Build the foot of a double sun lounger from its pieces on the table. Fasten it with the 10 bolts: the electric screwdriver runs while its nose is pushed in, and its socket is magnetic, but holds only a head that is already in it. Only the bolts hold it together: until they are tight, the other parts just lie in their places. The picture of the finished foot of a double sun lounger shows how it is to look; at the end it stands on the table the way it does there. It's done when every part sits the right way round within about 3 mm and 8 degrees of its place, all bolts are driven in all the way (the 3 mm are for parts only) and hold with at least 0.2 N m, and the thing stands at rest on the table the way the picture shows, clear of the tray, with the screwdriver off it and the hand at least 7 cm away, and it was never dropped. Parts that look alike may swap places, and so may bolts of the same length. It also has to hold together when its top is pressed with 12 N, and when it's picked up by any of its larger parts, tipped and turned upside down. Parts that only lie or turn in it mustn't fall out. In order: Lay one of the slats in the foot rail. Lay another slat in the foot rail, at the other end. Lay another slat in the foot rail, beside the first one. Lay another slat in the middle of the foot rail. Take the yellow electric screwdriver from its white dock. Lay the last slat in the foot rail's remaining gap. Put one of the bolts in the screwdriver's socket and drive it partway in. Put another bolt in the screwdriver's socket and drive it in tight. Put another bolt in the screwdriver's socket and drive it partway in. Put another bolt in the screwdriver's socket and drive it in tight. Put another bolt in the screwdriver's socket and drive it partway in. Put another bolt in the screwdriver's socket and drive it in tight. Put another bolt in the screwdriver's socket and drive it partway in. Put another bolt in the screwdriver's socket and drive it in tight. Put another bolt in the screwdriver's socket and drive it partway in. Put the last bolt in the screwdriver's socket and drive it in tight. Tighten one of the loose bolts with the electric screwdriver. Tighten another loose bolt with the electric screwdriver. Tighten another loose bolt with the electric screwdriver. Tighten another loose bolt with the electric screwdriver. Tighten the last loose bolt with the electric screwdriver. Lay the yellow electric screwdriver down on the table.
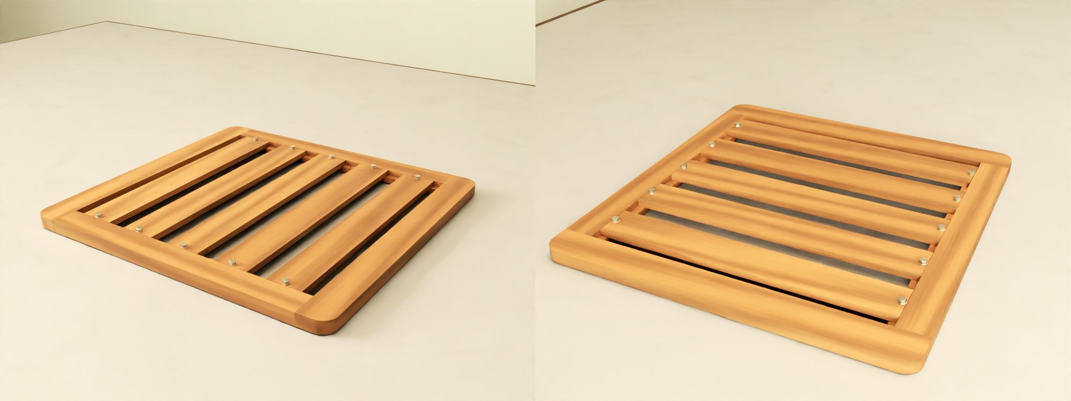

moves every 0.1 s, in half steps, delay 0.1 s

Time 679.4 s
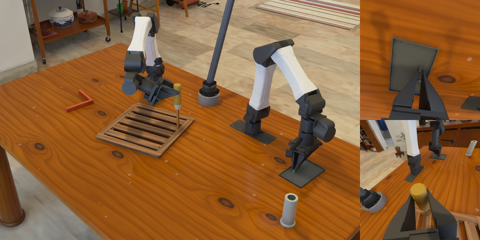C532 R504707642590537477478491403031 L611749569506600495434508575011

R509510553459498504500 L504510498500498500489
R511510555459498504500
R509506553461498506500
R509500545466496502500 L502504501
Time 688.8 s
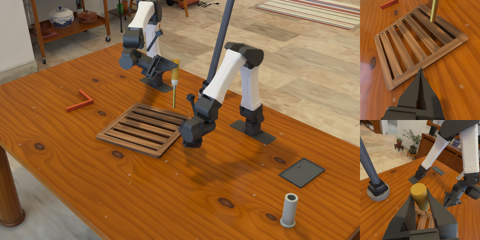C532 R502690662589536472491455411031 L502737619445568548583548528001

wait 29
R503484500
R508484488500498494500
R514484472504500498500
R524482442509502505500
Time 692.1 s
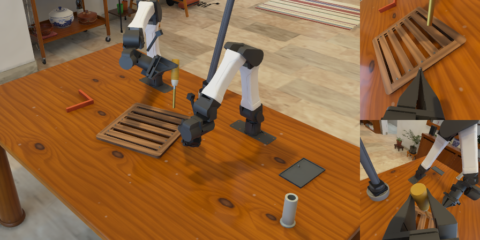C532 R502690661589536473491456411031 L502737620445568549583548528001

R538480414512504508500
R547480400513506506500
R551482402512508505500
R543494418509506502500
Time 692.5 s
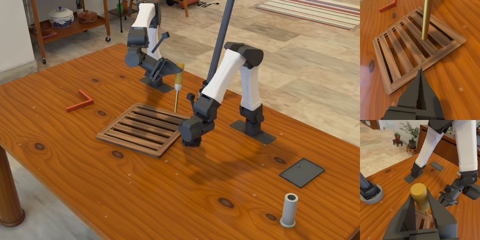C532 R509688645585545473490464407031 L502737620445568549583548528001

R530508438503504500500
R516514461500502497500
R504510477
R502500489
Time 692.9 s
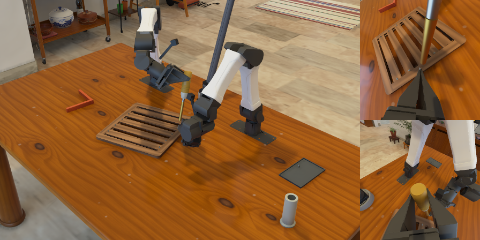C532 R513691635583549472488468406031 L502737620445568549583548528001

R502494494
hold
hold
hold
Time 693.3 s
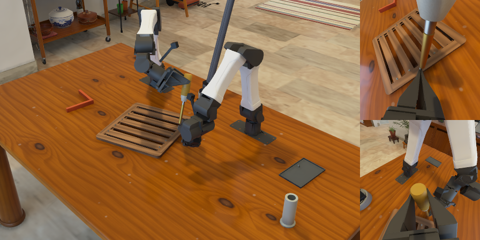C532 R513693634583549472487468406031 L502737620445568549583548528001

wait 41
R501490496
R499494492495500496500
R501496487
R501496487 L500496500502502501500
R499498489494500498500 L502494501
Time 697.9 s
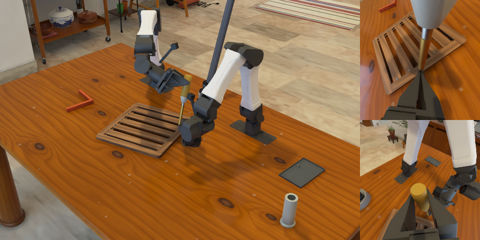C532 R513694632582549471487468406031 L502737620445568549583548527001

R498498493 L503490503504502501500
R498502496496500499500 L502488504506500502500
R496506502499500502500 L499486507507500504500
R496508505500502503500 L498484509
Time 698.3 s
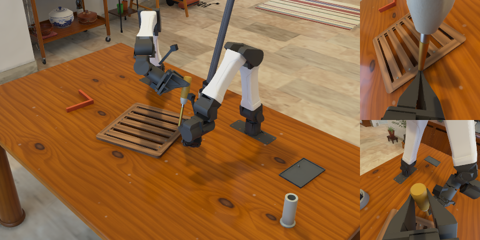C532 R512694632582549471486467406031 L502737620445568549583548527001

R496510505505502504500 L499484510510500504500
R493516518499500502500
R487524539483492501500
R484532558469486499500 L499482510
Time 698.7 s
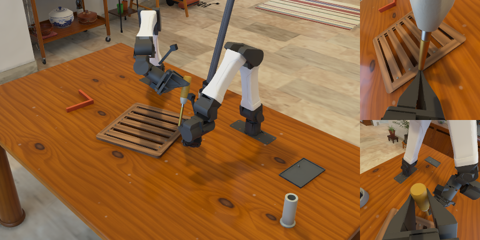C532 R512695634583547470488463408031 L502737620445568549583548527001

R481538561462482501500
R481540558460484503500 L498482511510502504500
R482540551459484501500 L498482511
R486532538467488501500
